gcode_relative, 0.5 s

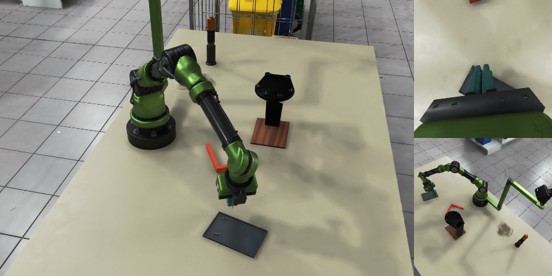R 341 -308 65, -15 34 -93, 92 39 0, 6. Camera 465 -1109 898, -19 77 -61, 97 23 -1

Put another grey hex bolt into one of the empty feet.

G91 G1 X13.4 Y80.1 Z68.9 A16.1 B6.9 C-10.5 S3.7
